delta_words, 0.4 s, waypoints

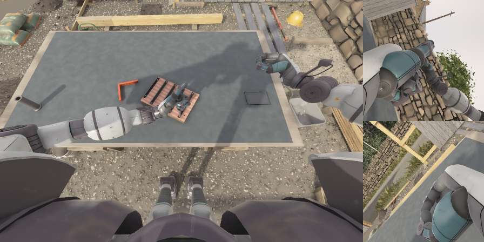R 333 442 467, -92 20 33, 37 20 91, 0, tips 25 51 132, 28 64 135, 9 56 78. L 48 502 274, 82 -33 -47, -47 8 -88, 0, tips 84 -118 98, 31 -44 81, 7 -42 72. Base. Head 0 68. Camera 724, 0 93 38, 100 0 0

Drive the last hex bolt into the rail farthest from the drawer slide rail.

R down 1 tipaway 0t500502500i500498499m500500500 L left 1 up 1 near 1 cw 1t499500500i501498495m501496498 B500500500
